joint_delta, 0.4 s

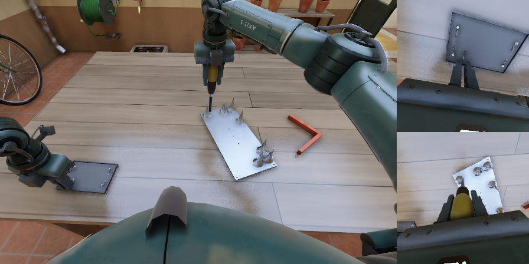R joints 90 14 -81 52 -96 97 38, 606 -120 169, 1 0 -100, 0 -100 0, 35. L joints 83 75 -103 118 -101 74 34, 366 331 28, 0 0 -100, -21 -98 0, 7. Torso joints 324. Base. Camera 107 -10 489, 66 -8 -75, -13 -99 0

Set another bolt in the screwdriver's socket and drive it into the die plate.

R494502498503498494501466 L500500500500500500500501 B500500500
